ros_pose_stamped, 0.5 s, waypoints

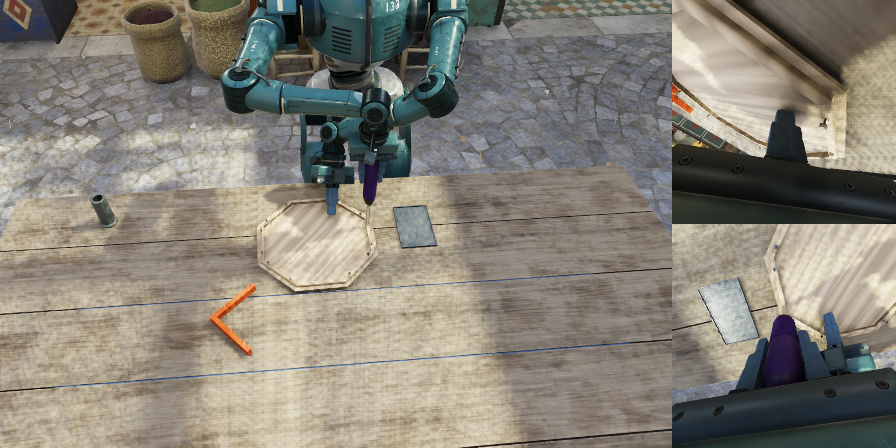R 432 -20 188, 1 0 -100, -1 -100 0, 34. L 384 -113 27, 65 -9 -76, -23 92 -31, 0. Base. Camera 1358 -194 1064, -66 6 -75, 9 100 0
right_pose: {position: {x: 0.4321, y: -0.0202, z: 0.1879}, orientation: {x: 1.000, y: -0.005, z: 0.003, w: 0.001}}
right_gripper: {position: 0.0335}
left_pose: {position: {x: 0.3837, y: -0.1135, z: 0.0269}, orientation: {x: -0.161, y: 0.923, z: -0.109, w: 0.332}}
left_gripper: {position: 0.0000}
base: {forward: 0.0000, left: 0.0000, turn_left: 0.000}

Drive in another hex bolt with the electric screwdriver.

right_pose: {position: {x: 0.4331, y: -0.0201, z: 0.1802}, orientation: {x: 1.000, y: -0.006, z: 0.000, w: 0.002}}
right_gripper: {position: 0.0000}
left_pose: {position: {x: 0.3839, y: -0.1125, z: 0.0191}, orientation: {x: -0.163, y: 0.925, z: -0.108, w: 0.325}}
